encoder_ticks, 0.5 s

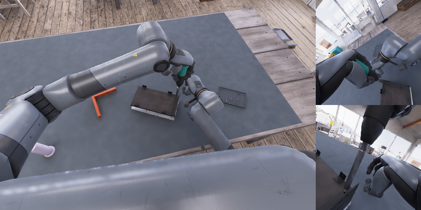R joints -16 18 -21 106 -9 -23 39, 526 -189 64, 42 25 -87, 90 -5 42, 3, tips 17 33 107, 25 60 109, 6 44 75, -13 41 67. L joints 51 25 -59 109 55 -65 8, 463 -146 225, -2 -3 -100, -26 96 -3, 24, tips 16 -26 123, 25 -65 125, 6 -68 124, -14 -60 121. Torso joints 715. Base. Camera 113 -8 690, 45 -6 -89, -12 -99 0
1863,2253,1811,3255,1944,1791,2490,3,17,33,107,25,60,109,6,44,75,-13,41,67,2630,2331,1374,3287,2675,1305,2138,24,16,-26,123,25,-65,125,6,-68,124,-14,-60,121,715,0,0,2048

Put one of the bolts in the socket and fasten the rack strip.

1863,2253,1811,3256,1944,1791,2490,2,17,33,107,25,59,109,6,44,75,-13,41,67,2624,2332,1371,3285,2671,1310,2135,9,22,-64,107,23,-42,116,5,-52,118,-14,-61,121,715,0,0,2048
